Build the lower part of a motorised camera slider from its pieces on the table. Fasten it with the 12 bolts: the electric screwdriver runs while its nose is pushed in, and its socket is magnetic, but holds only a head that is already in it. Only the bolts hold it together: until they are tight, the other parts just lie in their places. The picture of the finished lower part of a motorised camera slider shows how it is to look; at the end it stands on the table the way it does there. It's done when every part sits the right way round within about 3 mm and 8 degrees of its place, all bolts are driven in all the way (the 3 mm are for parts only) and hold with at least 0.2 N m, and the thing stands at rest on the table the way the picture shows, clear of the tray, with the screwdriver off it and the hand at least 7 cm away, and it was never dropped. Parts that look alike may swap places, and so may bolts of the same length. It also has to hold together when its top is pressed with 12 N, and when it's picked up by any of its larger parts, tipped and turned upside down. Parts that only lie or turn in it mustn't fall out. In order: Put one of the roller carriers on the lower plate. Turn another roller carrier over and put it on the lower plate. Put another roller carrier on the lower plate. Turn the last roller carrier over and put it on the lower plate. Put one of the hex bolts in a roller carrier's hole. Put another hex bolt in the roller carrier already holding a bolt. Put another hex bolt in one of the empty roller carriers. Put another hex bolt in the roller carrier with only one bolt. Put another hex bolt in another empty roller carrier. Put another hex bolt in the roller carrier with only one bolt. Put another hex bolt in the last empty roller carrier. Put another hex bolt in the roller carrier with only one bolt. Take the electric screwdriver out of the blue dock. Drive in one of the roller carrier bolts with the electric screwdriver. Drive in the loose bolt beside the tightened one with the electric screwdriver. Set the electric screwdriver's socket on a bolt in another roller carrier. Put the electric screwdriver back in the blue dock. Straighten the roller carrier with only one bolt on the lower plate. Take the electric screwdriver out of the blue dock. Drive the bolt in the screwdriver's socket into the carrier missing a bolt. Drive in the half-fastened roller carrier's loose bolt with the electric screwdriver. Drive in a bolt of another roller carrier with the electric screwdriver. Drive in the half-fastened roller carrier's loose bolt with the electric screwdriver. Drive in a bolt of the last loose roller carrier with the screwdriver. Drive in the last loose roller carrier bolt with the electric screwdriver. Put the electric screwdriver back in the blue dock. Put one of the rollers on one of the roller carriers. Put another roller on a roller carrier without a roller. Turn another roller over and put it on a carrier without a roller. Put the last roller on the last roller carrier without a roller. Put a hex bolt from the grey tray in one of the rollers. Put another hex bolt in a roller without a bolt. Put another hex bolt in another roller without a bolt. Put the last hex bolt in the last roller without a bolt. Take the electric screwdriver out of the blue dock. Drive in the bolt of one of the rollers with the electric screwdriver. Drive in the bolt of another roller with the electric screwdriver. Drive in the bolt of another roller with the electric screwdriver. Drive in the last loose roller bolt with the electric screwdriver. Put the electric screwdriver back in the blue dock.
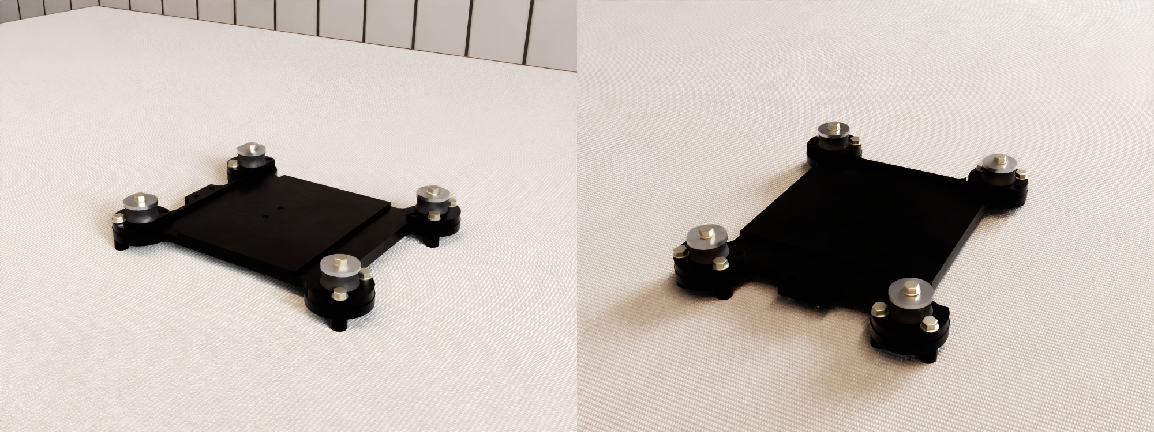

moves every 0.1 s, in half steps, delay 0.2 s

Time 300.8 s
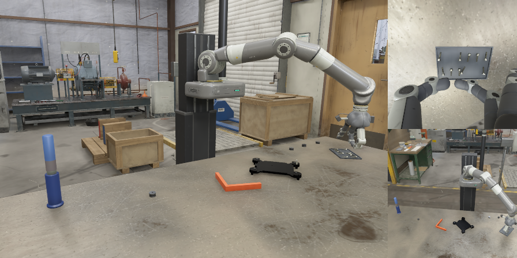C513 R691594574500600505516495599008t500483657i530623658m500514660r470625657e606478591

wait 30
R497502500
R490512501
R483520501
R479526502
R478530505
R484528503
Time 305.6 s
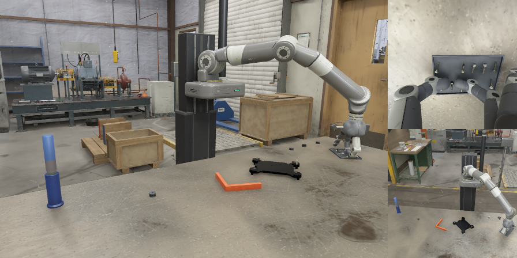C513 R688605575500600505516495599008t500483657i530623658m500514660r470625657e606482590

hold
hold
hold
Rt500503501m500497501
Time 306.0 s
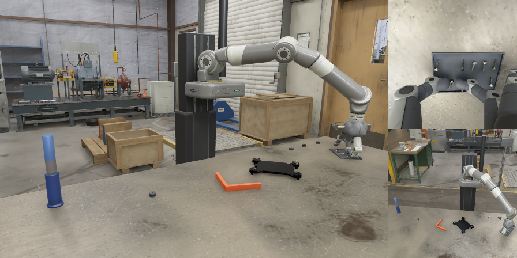C513 R688604575500600505516495599008t500483657i530623658m500514660r470625657e606483590

Rt500505500m500496500
Rt500505500m500495500
Rt500505500m500495500
Rt500500499i500501499m500498499
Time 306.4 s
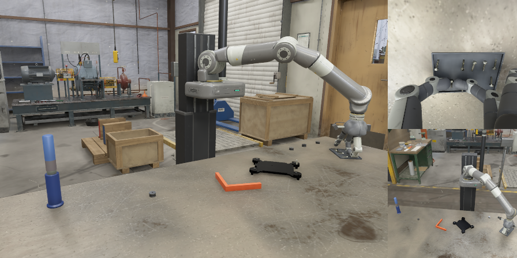C513 R688605575500600505516495599004t500485658i530623658m500512660r470625657e606483590

Ri500499501r500497502
Ri500497502r500496503
Ri500497503r500496504
Rr500494505
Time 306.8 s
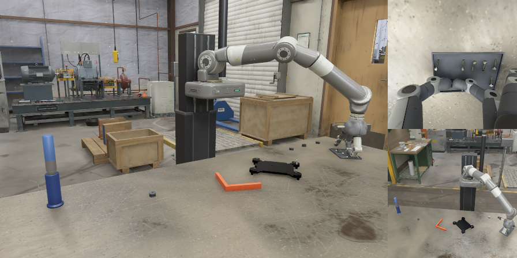C513 R688604575500600505516495599002t500486658i530623659m500511660r470624658e606483590

Rt500502499i500496503r500494505
Ri500497502r500496503
Rr500497502
R499494498i500497502
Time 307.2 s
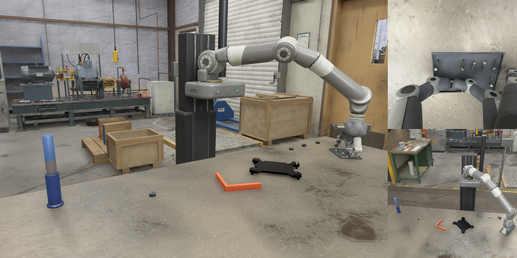C513 R688605575500600505516495599002t500486658i530618663m500511660r470617664e606483590

R500486500
R500482500m500498499
R500484500t500501500
R500490500
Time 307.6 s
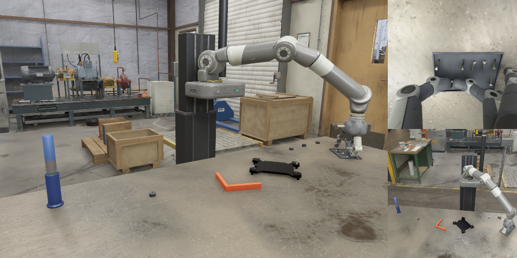C513 R688603575500600505516495599002t500486658i530615664m500511660r470614665e606481590

hold
hold
hold
hold
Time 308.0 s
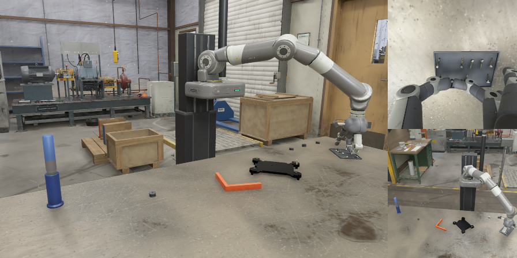C513 R688601575500600505516495599002t500486658i530615665m500511660r470614665e606480590

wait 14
R497496500t500502499m500497499
R493484498501498502500i500497502r500497502
R483470496501498504500i500494504m500496498r500495504
R457466489502494512500t500503498i500493504r500494504
R429468481502488521500i500494504r500494503
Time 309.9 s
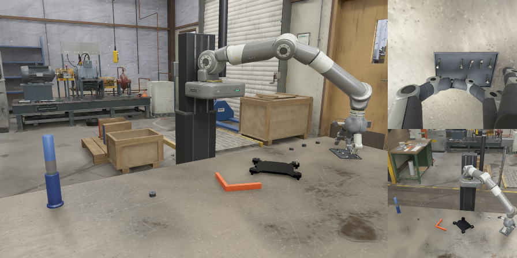C513 R687599575499600505515495599002t500486658i530613666m500511660r470613666e605477590

R414470476503484529500r500497502
R410472477505484530500i500498502r500498501
R408476478502484530500i500498501
R404482476500486531500r500498501
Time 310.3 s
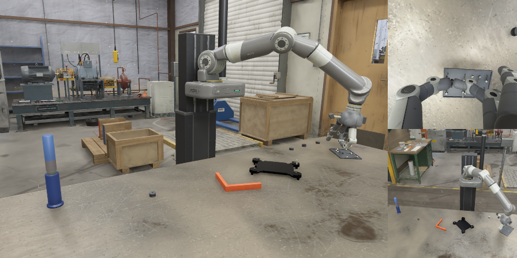C513 R671592570483598506506495600002t500486658i530607670m500511660r470607670e601470588

R404488476500486531500
R403492475499484533500t500503499
R404494476499484533500
R405498478499484533500
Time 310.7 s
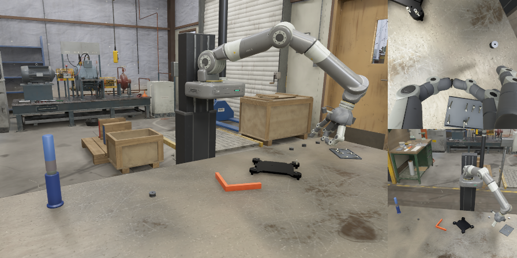C513 R652588566465593504497495600002t500486658i530605671m500511660r470606671e600467587

R404502476496484532500
R403502478495484531500
R404502479495482531500
R405504478495482531500
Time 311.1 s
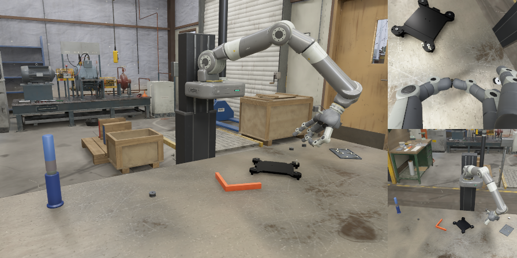C513 R631587561444583497486494599002t500486658i530605671m500511660r470606671e599464588

R407504479492484531500
R411504481492486531500
R418506483494486526500e508514506
R422510482494486524500
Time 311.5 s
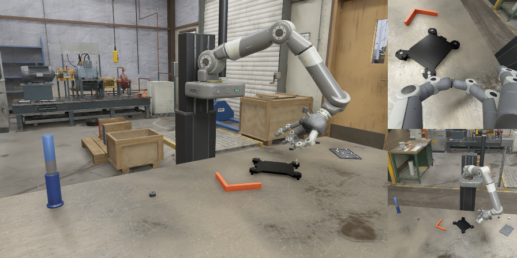C513 R609588556429568485474494596002t500486658i530605671m500511660r470606671e601464590

R428510483492488522500
R436512486491488521500
R440514488491488518500
R443512488493490516500
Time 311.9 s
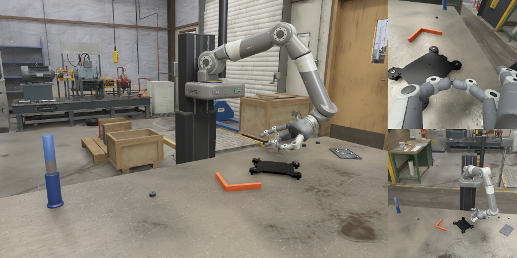C513 R591589552419554475466493594002t500486658i530605671m500511660r470606671e602466592

R444512487494490515500
R447514487494490515500
R448512489492492515500
R448512489493492514500
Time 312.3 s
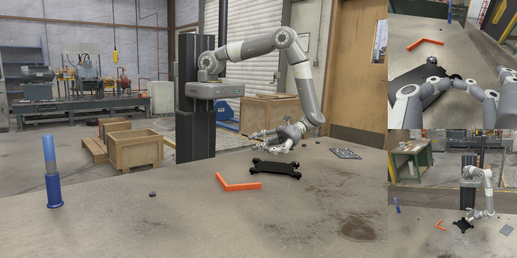C513 R578591549416542465459493591001t500486658i530605671m500511660r470606671e605471593

R461510491496492511500
R475506495496494508500
R487502498
hold
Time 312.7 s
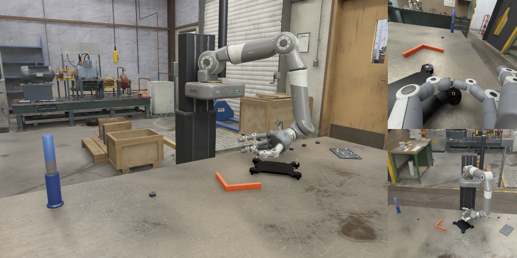C513 R568594546414531458454493589001t500486658i530605671m500511660r470606671e607477594

hold
Rt500503498
hold
hold
